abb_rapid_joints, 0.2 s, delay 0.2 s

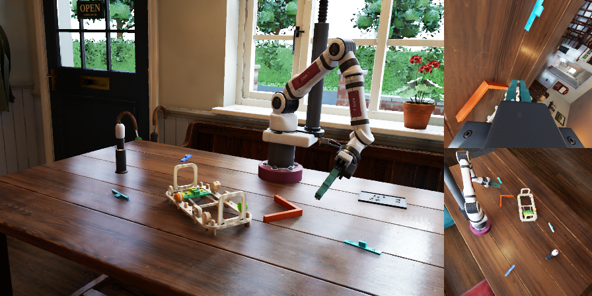R joints -64 44 119 -103 65 25, 336 241 88, 78 -27 -57, 63 26 74, 6. Camera 1375 488 471, -85 -46 -24, -49 87 3
MoveAbsJ [-64.3,44.2,118.8,-102.8,65.3,25.2], vmax, fine, tool0;
g_MoveTo 6.0;

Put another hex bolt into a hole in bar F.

MoveAbsJ [-58.1,43.2,117.3,-97.2,65.3,31.7], vmax, fine, tool0;
g_MoveTo 0.1;
